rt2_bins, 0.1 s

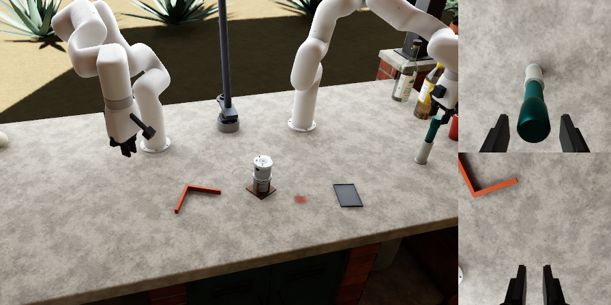R 431 -411 270, 0 0 -100, 72 -69 0, 17. L 418 693 219, 0 0 -100, 100 2 0, 52. Camera 1367 -335 930, -77 19 -61, 24 97 0

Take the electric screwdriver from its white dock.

0 128 128 128 128 128 128 206 128 128 123 128 128 128 106
